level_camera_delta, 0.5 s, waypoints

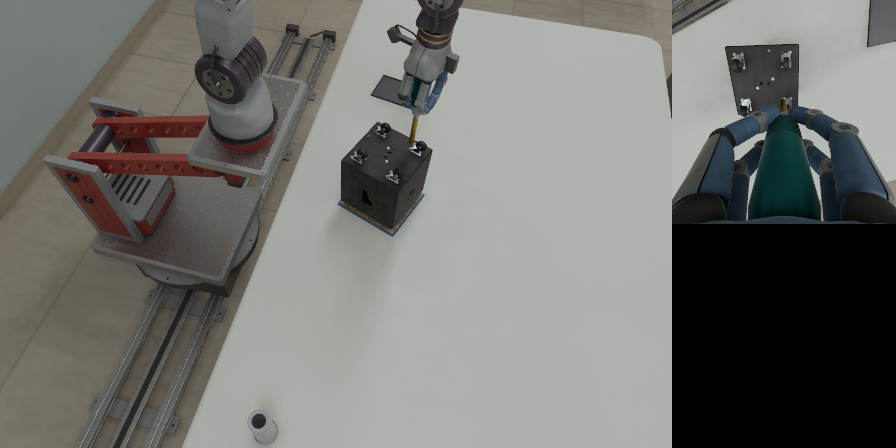R 167 686 731, -1 100 1, 59 0 81, 9, tips 20 -12 145, 18 13 146, -18 6 143, -18 -6 143. Base. Camera 1001, 0 84 54, 100 0 0

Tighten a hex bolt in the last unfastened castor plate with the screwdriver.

R500514500500500500491t498511495i500482491m500488494r500511494 B500500500
